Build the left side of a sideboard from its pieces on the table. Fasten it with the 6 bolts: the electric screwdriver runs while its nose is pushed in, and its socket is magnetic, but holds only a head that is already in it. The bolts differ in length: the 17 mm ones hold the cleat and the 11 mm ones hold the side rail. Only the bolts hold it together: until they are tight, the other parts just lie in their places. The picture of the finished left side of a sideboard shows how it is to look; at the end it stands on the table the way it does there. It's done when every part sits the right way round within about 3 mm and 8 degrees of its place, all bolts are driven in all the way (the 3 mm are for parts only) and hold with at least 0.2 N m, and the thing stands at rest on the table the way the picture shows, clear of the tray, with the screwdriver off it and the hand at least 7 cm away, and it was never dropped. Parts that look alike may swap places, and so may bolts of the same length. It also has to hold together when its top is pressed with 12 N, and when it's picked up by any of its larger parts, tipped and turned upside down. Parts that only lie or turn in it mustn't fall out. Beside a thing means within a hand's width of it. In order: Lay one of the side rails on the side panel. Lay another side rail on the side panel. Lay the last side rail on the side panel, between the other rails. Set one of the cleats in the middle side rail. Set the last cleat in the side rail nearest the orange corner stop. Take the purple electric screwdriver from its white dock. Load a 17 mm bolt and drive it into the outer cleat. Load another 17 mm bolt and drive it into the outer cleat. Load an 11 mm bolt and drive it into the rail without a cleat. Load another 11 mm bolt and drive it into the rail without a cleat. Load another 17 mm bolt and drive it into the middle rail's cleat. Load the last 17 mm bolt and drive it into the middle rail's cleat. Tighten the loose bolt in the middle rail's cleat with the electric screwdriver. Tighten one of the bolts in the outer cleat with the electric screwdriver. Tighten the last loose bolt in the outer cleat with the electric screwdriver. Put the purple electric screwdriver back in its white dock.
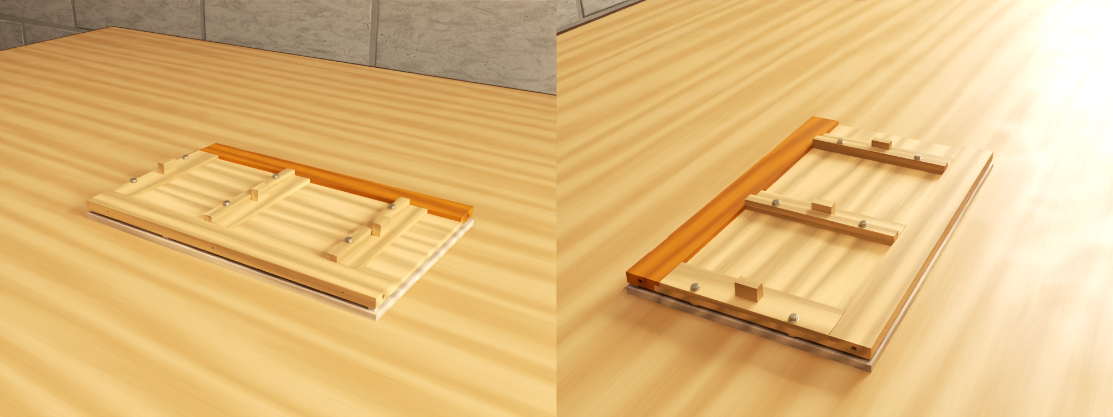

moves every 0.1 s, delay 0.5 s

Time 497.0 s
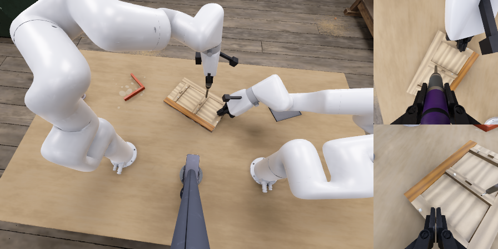C566 R538682346430571490486500599002e650596290 L522646371511599499488500401029e439556303

R500501499500500500497 L500501501
R500501499500500500506
L500501500
L499501500
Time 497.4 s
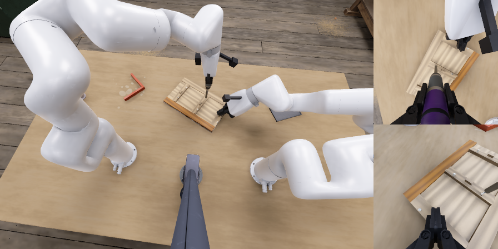C566 R538683346430571490486500599000e650596290 L522646371511599499488500401029e438556303

L499501500
R500501500500499500497 L500500500
hold
hold
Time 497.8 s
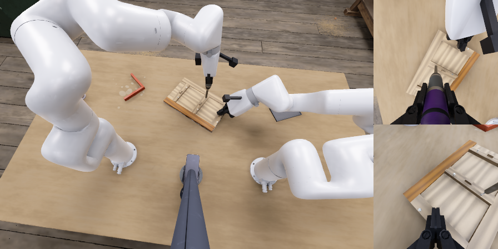C566 R538683346430571490486500599000e650596290 L522647371511599499488500401029e439556303

hold
hold
hold
hold
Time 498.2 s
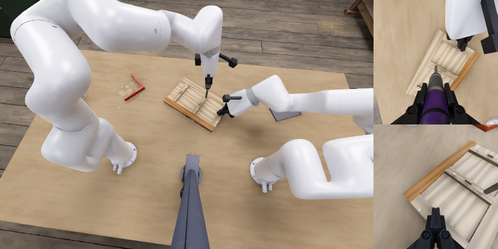C566 R538683346430571490485500599000e650596290 L522647371511599499488500401029e439556303

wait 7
L500500500
R500502499 L500501500
L500503500
L500503500
L500504500
L499504500
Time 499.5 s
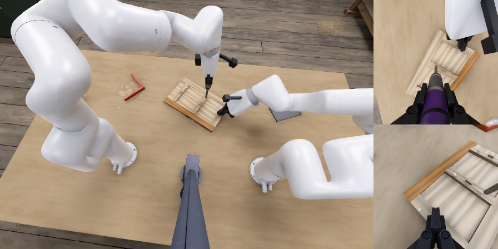C566 R538683346430571490485500599000e650596290 L522647371511599499488500401029e439556303

L498504499
L498506498
L497507498
L498507498
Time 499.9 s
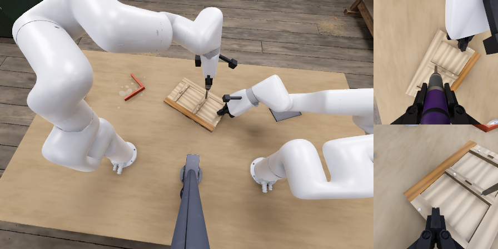C566 R538683346430571490485499599000e650596290 L522649371511599499488500401029e440557303

L498507498
hold
hold
hold
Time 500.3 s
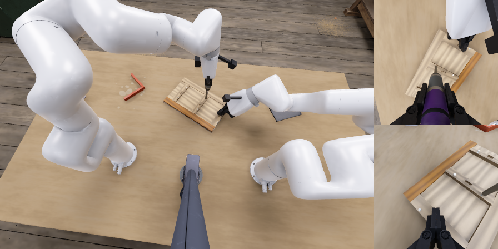C566 R538683346430571490485499599000e650596290 L521650371511599499488501401029e439557303

hold
hold
hold
hold
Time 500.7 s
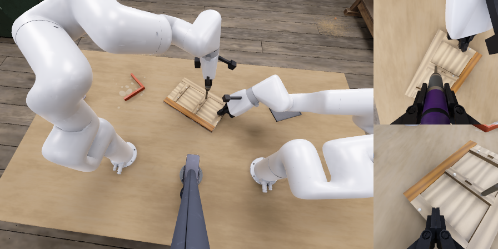C566 R538683346430571490485499599000e650596290 L522650371512599499488501401029e439557303

L498506499
hold
hold
hold
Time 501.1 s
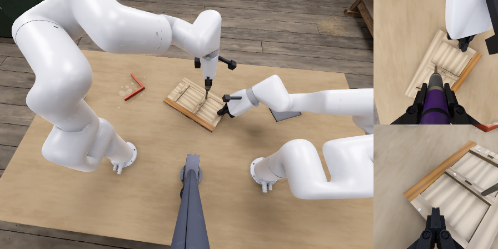C566 R538683346430571490485499599000e650596290 L522650371512599499488501401029e439557303

hold
L498506498
hold
hold
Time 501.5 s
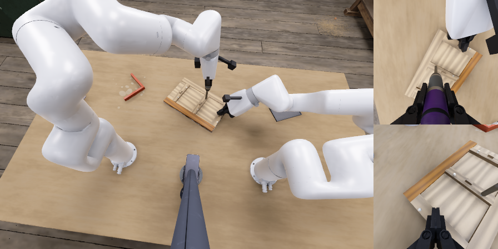C566 R538683346430571490485499599000e650596290 L522650371512599499488500401029e440557303

L498505499
hold
hold
hold
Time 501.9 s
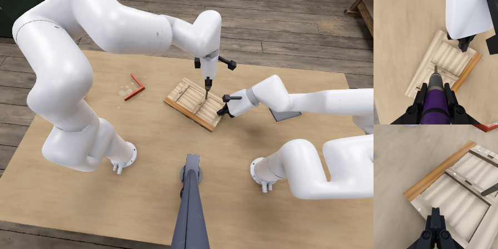C566 R538683346430571490485499599000e650596290 L522650371512599499488501401029e439557303

L498506499
hold
hold
hold
